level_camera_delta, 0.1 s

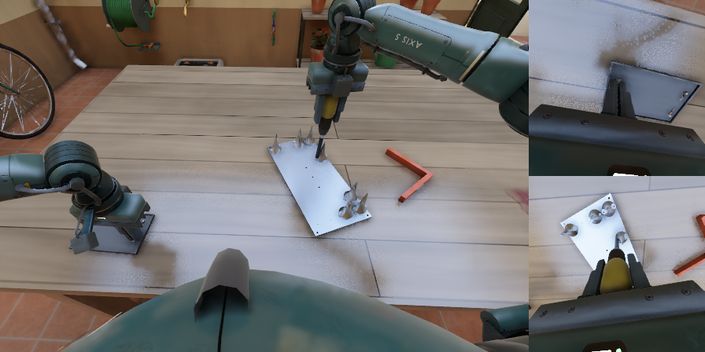R 148 318 469, 0 100 1, 99 0 13, 35. L -278 453 234, 0 100 0, -100 0 7, 2. Base. Camera 471, 0 75 66, 100 0 0

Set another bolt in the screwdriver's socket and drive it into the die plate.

R501482501500500500466 L508485505500488494498 B500500500
